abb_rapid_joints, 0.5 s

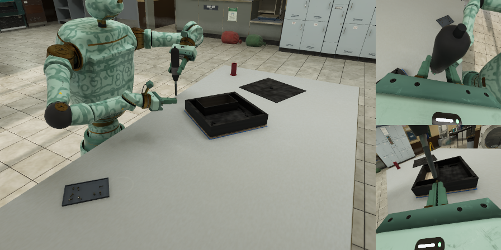R joints 76 45 -92 126 -7 -33 -90, 494 5 908, 56 80 -19, 82 -57 0, 2. L joints 98 37 -68 105 131 -75 -4, 499 12 1049, 0 -76 -65, -100 1 0, 35. Torso joints 226. Base. Camera 1086 -910 1407, -43 75 -50, 87 49 0
T_ROB_R: MoveAbsJ [75.6,45.1,-92.2,126.1,-7.2,-32.8,-90.4], vmax, fine, tool0;
T_ROB_R: g_MoveTo 1.6;
T_ROB_L: MoveAbsJ [98.2,37.3,-68.4,104.9,131.3,-74.9,-4.0], vmax, fine, tool0;
T_ROB_L: g_MoveTo 34.8;
Set_torso [226.1];
Set_base [0.0,0.0,0.0];

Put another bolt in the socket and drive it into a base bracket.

T_ROB_R: g_MoveTo 0.0;
T_ROB_L: MoveAbsJ [98.6,37.2,-68.2,104.7,131.8,-75.2,-3.8], vmax, fine, tool0;
T_ROB_L: g_MoveTo 0.0;
Set_base [-0.1,-0.2,0.0];
